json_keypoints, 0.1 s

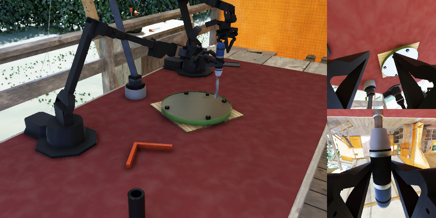R 418 7 236, 97 20 -13, -20 98 1, 31. L 296 336 190, 12 -33 -94, 76 -58 30, 44. Camera 879 -1085 589, -50 75 -43, 83 55 0
{"right": {"points": [301.5, -17.7, 252.1, 423.1, -18.4, 235.8, 412.6, 31.8, 236.3]}, "left": {"points": [281.4, 375.7, 302.5, 320.0, 317.3, 199.9, 271.6, 354.4, 180.5]}}

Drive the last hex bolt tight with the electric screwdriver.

{"right": {"points": [304.1, -52.4, 257.4, 425.0, -56.5, 240.1, 417.7, -10.5, 240.6]}}
